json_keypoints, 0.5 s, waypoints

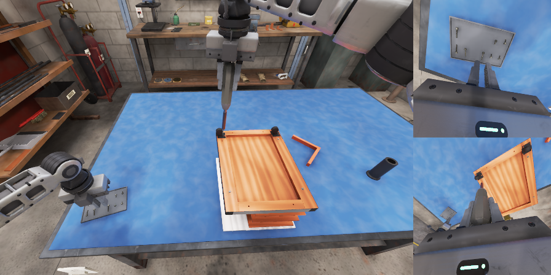R 539 -58 1151, 1 0 -100, -21 -98 0, 29. L 355 353 822, 0 0 -100, 29 -96 0, 12. Base. Head 0 45. Camera 122 0 1365, 71 0 -71, 0 -100 0
{"right": {"points": [538.1, -58.3, 1271.3, 543.9, -34.3, 1151.3, 533.5, -82.0, 1151.2]}, "left": {"points": [355.7, 353.4, 941.8, 359.9, 337.7, 821.9, 350.6, 368.7, 821.8]}, "base": [0.0, 0.0, 0.000], "head": [-0.001, 0.785]}

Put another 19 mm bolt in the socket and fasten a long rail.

{"right": {"points": [534.2, -57.9, 1254.5, 536.8, -47.9, 1134.6, 532.5, -67.5, 1134.5]}, "left": {"points": [355.4, 353.4, 942.0, 359.7, 337.7, 822.0, 350.3, 368.6, 822.0]}, "head": [-0.003, 0.785]}
